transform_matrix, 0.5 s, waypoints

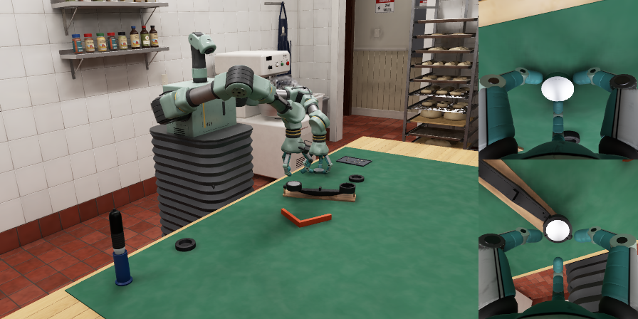R 452 69 103, 0 0 -100, -81 -59 0, 55, tips 0 -36 137, 31 18 136, -31 18 137. L 386 379 2, 0 -1 -100, -36 93 -1, 52, tips 0 33 134, 30 -18 135, -29 -17 135. Base. Camera 1351 -1278 671, -63 72 -30, 76 65 -5
right matrix: 0.593 -0.805 0.000 0.452 -0.805 -0.593 0.000 0.069 0.000 0.000 -1.000 0.103; gripper: 0.055; thumb: 0.000 -0.036 0.137; index: 0.031 0.018 0.136; middle: -0.031 0.018 0.137
left matrix: -0.933 -0.359 -0.001 0.386 -0.359 0.933 -0.009 0.379 0.004 -0.008 -1.000 0.002; gripper: 0.052; thumb: 0.000 0.033 0.134; index: 0.030 -0.018 0.135; middle: -0.029 -0.017 0.135
base: 0.000 0.000 0.000

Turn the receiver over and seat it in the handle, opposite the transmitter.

right thumb: 0.000 -0.035 0.137
left matrix: -0.935 -0.356 -0.003 0.387 -0.356 0.935 -0.005 0.377 0.005 -0.004 -1.000 0.002; gripper: 0.049; thumb: 0.000 0.031 0.134; index: 0.027 -0.016 0.133; middle: -0.027 -0.016 0.134
